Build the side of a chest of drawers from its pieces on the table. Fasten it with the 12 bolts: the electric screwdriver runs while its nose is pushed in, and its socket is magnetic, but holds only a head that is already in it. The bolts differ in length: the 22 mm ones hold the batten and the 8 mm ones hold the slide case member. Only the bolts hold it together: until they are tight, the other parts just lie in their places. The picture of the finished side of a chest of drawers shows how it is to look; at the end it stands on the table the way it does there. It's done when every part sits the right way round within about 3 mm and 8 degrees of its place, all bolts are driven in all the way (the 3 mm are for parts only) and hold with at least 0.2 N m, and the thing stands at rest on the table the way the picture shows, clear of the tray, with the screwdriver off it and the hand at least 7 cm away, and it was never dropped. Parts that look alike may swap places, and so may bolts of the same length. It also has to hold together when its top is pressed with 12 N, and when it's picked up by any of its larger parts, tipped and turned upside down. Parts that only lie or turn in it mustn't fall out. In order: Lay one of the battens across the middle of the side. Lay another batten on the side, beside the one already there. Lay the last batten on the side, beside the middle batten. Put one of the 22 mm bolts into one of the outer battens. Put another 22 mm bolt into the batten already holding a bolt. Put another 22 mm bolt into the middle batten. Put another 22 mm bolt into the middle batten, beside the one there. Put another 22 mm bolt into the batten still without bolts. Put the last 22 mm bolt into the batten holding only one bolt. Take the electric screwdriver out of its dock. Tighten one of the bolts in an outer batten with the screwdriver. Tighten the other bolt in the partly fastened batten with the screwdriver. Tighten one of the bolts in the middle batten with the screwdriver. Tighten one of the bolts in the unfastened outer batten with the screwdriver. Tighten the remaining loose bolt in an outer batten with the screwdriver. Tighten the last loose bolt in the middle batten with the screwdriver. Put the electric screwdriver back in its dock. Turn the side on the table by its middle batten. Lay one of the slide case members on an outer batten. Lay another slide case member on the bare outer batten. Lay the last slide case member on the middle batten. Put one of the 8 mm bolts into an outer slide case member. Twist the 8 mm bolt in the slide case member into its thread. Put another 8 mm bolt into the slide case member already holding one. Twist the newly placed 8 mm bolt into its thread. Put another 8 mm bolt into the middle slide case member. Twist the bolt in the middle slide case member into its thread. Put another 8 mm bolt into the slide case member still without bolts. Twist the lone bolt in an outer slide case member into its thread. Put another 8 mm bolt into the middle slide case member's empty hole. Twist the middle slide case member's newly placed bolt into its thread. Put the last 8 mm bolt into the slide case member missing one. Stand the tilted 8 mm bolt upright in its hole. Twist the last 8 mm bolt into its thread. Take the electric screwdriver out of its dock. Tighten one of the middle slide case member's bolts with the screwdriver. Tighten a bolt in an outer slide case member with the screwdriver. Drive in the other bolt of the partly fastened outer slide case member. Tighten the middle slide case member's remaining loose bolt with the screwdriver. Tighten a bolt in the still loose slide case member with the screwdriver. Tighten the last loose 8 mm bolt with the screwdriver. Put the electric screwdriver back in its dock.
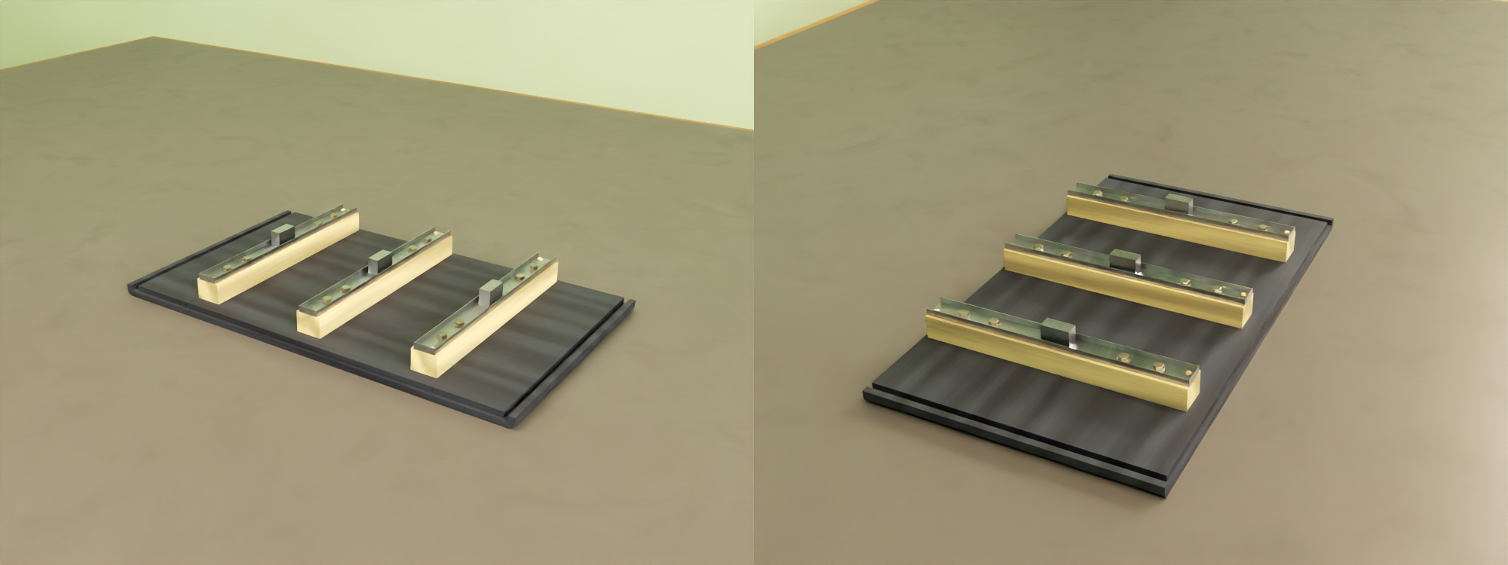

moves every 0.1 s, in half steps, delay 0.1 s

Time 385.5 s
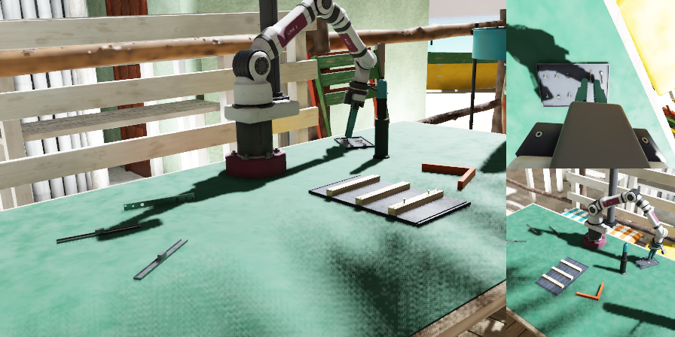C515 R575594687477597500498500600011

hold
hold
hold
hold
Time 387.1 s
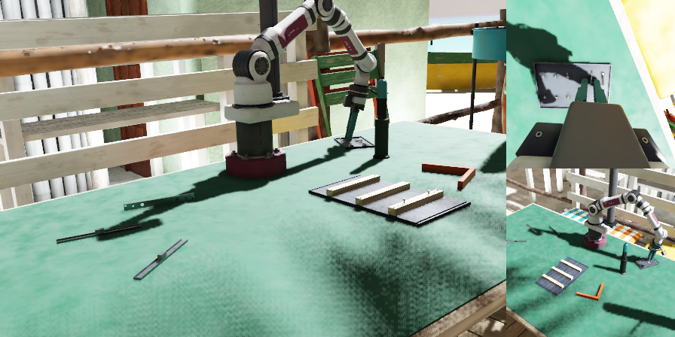C515 R575597686477597499495500600011

R500500500500500500489
hold
hold
hold
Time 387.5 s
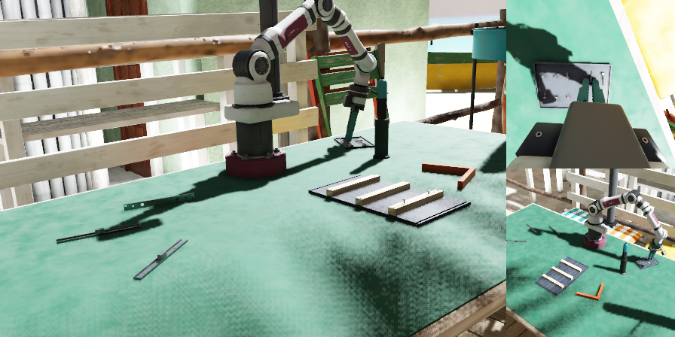C515 R575597686477597499495500600006

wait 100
R502490500
R504474498
R519458494500506496500
R543448485499512492500
R565448471495520487500
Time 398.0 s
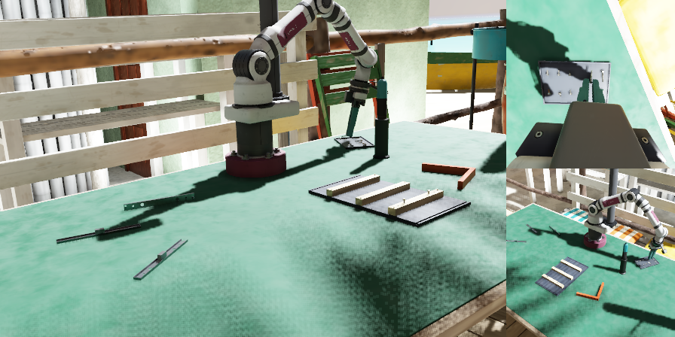C515 R576593686478598499496500600006

R575458454488528485500
R578470435482532486500
R574480420478534484500
R569490410476536484500
